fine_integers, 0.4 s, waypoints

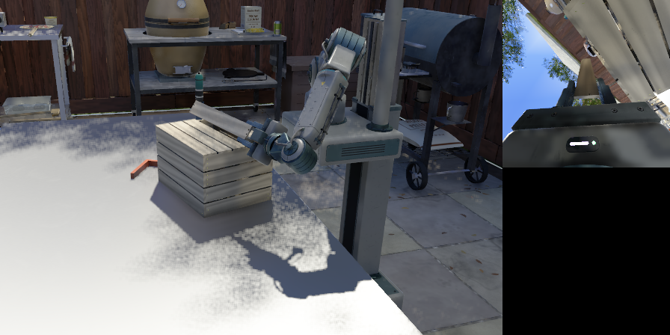R 448 310 236, 28 -96 -1, 55 17 -82, 42. Base. Camera 855 1555 662, -30 -88 -37, -95 31 2
44816,30996,23645,3071,18538,-16744,4215,0,0,0

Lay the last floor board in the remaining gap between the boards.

44180,29812,23703,-1338,20287,-19800,3240,-1,1,-1
